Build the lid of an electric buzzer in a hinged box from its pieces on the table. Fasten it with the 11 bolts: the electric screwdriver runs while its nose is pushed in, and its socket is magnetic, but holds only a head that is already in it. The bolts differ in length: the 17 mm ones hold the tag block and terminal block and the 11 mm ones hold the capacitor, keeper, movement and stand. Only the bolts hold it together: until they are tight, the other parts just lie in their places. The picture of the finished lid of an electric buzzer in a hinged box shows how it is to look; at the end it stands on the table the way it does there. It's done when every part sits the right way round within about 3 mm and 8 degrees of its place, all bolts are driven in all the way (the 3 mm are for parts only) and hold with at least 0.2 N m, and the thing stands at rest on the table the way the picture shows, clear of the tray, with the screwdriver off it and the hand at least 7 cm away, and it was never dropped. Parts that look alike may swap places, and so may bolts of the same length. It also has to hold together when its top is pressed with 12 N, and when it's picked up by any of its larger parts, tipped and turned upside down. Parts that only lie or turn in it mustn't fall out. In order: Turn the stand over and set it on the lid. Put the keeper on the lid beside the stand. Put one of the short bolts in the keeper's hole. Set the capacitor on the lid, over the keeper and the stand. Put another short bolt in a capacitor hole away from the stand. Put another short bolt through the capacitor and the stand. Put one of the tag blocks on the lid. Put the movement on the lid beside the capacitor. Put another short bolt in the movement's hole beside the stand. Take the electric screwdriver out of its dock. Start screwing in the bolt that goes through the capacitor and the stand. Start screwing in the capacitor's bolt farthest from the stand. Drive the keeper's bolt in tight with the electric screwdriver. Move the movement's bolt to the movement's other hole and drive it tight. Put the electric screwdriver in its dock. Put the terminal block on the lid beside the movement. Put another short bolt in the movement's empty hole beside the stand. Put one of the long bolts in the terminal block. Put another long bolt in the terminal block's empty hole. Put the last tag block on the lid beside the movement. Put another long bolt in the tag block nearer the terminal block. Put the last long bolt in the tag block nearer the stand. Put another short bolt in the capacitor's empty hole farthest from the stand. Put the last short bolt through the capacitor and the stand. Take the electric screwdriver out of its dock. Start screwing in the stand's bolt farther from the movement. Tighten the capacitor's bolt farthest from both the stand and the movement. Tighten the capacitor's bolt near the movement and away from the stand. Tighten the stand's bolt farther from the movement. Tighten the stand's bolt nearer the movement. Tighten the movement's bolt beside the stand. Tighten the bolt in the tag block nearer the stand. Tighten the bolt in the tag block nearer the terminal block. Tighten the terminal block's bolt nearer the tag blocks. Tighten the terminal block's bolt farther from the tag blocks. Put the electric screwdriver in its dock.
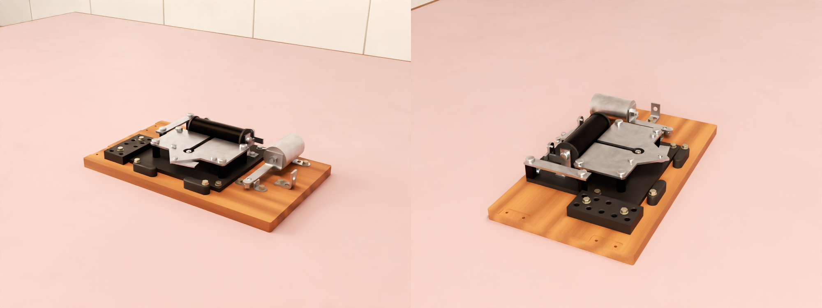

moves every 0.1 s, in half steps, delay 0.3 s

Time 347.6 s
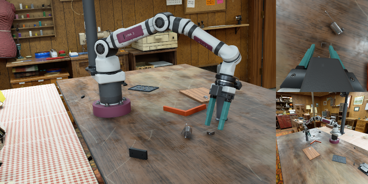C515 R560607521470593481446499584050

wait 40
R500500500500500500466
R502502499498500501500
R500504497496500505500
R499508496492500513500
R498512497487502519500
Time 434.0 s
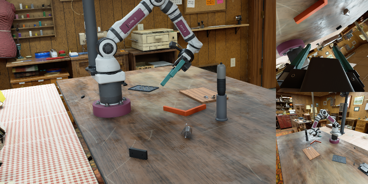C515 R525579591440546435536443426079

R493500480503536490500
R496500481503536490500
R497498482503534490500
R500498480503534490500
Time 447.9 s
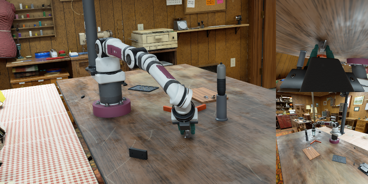C515 R538610522515571569402502519026

R497486500496502501500
R496484501491504504500
R494488502484504509500
R491492504479506513500
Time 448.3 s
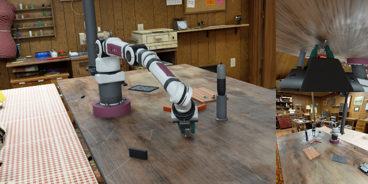C515 R538610522515571568402503519026

R490494507477508512500
R490492507473508515500
R488492507472508516500
R486494505470508517500
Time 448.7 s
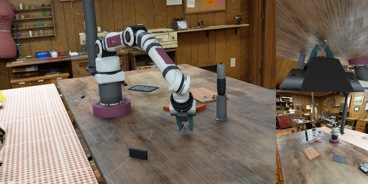C515 R537607523513579560403499522026

R488494504470508517500
R491496504470510517500
R489496505470510517500
R489496505470508517500
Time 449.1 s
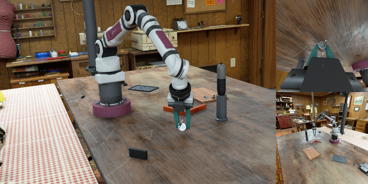C515 R534606524506592538405494531026

R489496505470508517500
R489496505472510516500
R490496507472510516500
R490496507473508515500
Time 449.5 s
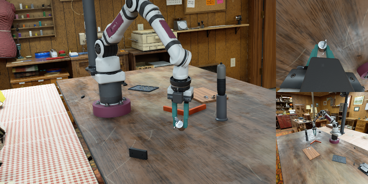C515 R532606526496599516408490539026

R490496507475508513500
R490498507475508513500
R490498507475508513500
R491498504475508513500
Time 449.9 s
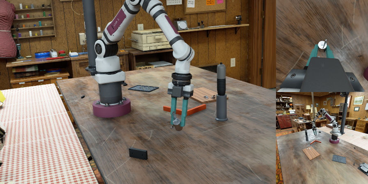C515 R530605527486599496412490547026

R491498504475510513500
R492498506473510515500
R490500507472510516500
R490502507470510517500
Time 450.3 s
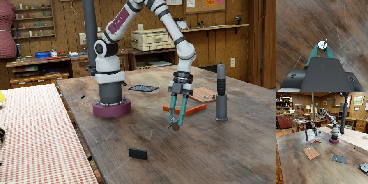C515 R528605528476595478416491554026

R490502507469510515500
R489502505471510514500
R491504504472508516500
R494510505478506511500
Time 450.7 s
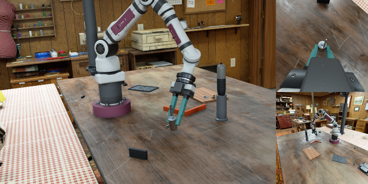C515 R526605530465586463421493561026

R496516505489504505500
R498514501
R500508500500500500500
R500504500
